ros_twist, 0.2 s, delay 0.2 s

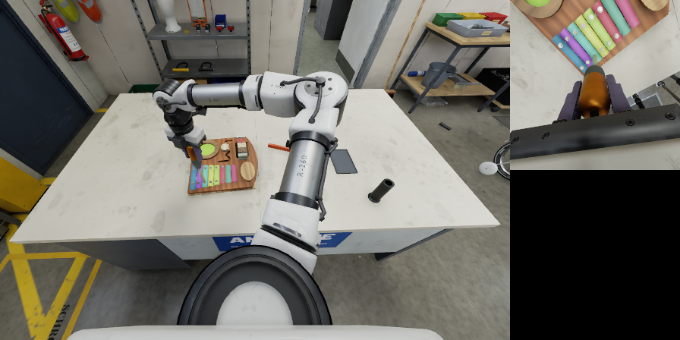R 688 212 197, 0 -1 -100, -33 -94 1, 34. Base. Head 0 52. Camera 245 0 683, 62 0 -79, 0 -100 0

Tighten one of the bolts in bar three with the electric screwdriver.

twist: {linear: {x: 0.000, y: 0.003, z: -0.007}, angular: {x: 0.00, y: 0.00, z: 0.00}}
gripper: {position: 0.000}
cmd_vel: {linear: {x: 0.000, y: 0.000}, angular: {z: 0.00}}
head: {pan: 0.00, tilt: 0.00}
